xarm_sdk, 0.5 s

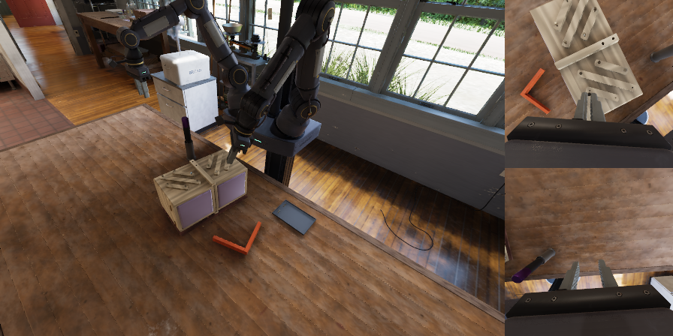R 453 -400 291, 0 0 -100, 0 -100 0, 36. L 452 147 212, 26 -23 -94, -65 -76 1, 6. Base. Camera 900 605 725, -59 -47 -65, -65 76 5
right.set_servo_cartesian([452.5, -400.0, 291.2, -179.8, 0.1, 0.2])
right.set_gripper_position(278)
left.set_servo_cartesian([451.7, 146.5, 211.6, 179.4, -20.3, -40.4])
left.set_gripper_position(46)
base.move(0.0, 0.0, 0.0)

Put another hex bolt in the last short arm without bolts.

right.set_servo_cartesian([452.5, -400.1, 291.0, -179.8, 0.1, 0.2])
left.set_servo_cartesian([452.9, 142.2, 199.1, 179.9, -21.8, -40.8])
left.set_gripper_position(2)
base.move(0.0, -0.2, 0.0)
